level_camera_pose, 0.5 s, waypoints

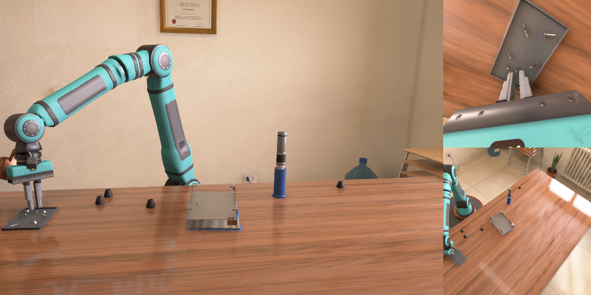R -538 390 1009, 8 99 -7, -69 0 -72, 11. Base. Camera 418, 0 21 98, 100 -2 0
R365597502508599493431500428011 B500500500

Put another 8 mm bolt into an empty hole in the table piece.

R365601502
